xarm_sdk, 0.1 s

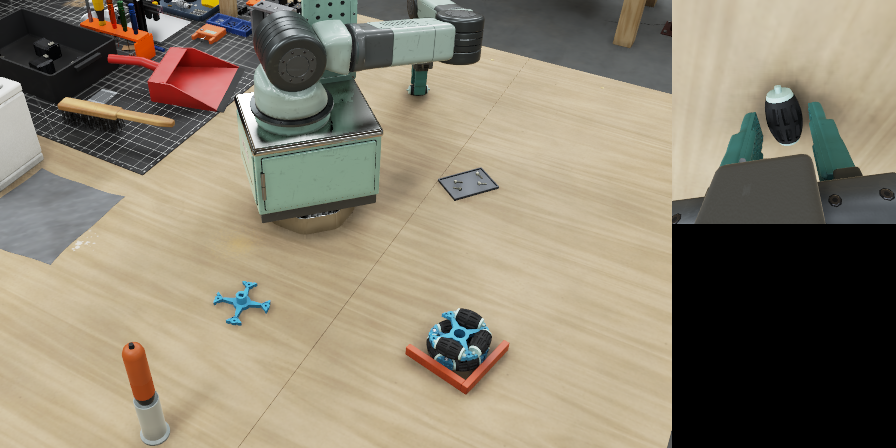R -360 383 31, 0 0 -100, 98 -20 0, 44. Camera 1254 -290 1082, -72 20 -66, 27 96 0
arm.set_servo_cartesian([-360.4, 382.6, 31.3, -179.8, 0.1, 78.2])
arm.set_gripper_position(395)

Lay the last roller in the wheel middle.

arm.set_servo_cartesian([-360.1, 383.5, 24.3, -179.8, 0.1, 78.2])
arm.set_gripper_position(250)
